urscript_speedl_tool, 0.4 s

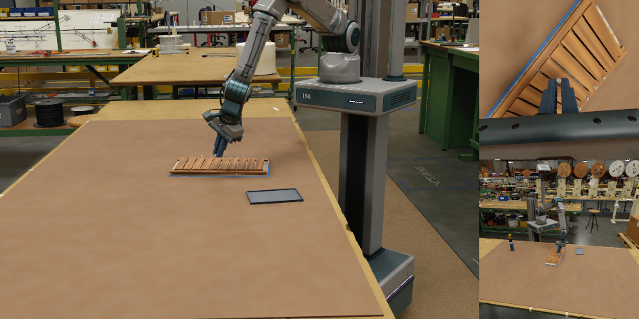R -77 477 1698, -29 92 26, -64 -39 66, 6. Base. Camera 547, -1 28 96, 100 2 0

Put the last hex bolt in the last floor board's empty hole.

speedl(in_tool([0.013, 0.207, 0.080, 0.21, 0.13, 1.61]), a=5)
rq_move(255)
set_base([0.000, 0.000, 0.000])
